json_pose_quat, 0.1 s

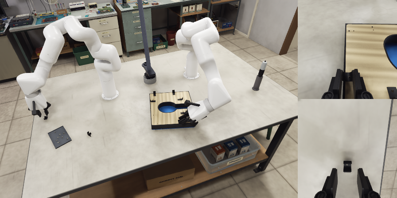R 146 -777 60, 0 0 -100, -7 -100 0, 34. L 540 26 70, -23 -78 -58, -96 28 0, 19. Camera 1276 -384 923, -74 21 -64, 32 95 -6
{"right": {"position": [0.146, -0.777, 0.060], "rotation": [0.000, -0.999, 0.037, 0.000], "gripper": 0.034}, "left": {"position": [0.540, 0.026, 0.070], "rotation": [0.369, 0.534, -0.710, 0.274], "gripper": 0.019}}

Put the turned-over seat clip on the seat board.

{"right": {"position": [0.146, -0.777, 0.057], "rotation": [0.000, -0.999, 0.042, 0.000]}, "left": {"position": [0.540, 0.025, 0.069], "gripper": 0.009}}
